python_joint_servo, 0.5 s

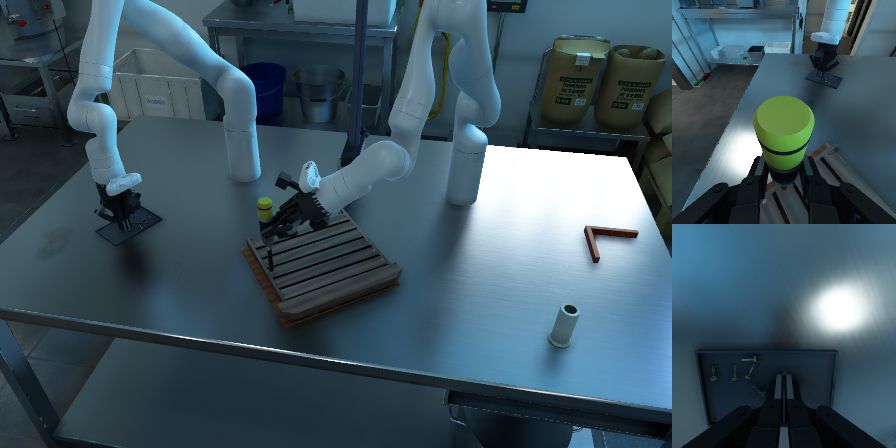R joints -51 41 -24 114 31 31 67, 392 -558 30, 0 0 -100, 88 -47 0, 2. L joints 21 41 -3 102 -85 44 -48, 513 -100 175, 8 -81 -59, -100 -10 0, 31. Camera 1415 218 914, -78 -15 -61, -19 98 0
right.servo_j([-0.891, 0.714, -0.419, 1.990, 0.546, 0.549, 1.171])
right.gripper.move(0.002)
left.servo_j([0.359, 0.712, -0.059, 1.777, -1.478, 0.762, -0.846])
left.gripper.move(0.031)

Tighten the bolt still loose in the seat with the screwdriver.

right.servo_j([-0.956, 0.643, -0.503, 1.964, 0.470, 0.656, 1.239])
right.gripper.move(0.000)
left.servo_j([0.330, 0.652, -0.050, 1.818, -1.418, 0.808, -0.869])
left.gripper.move(0.000)
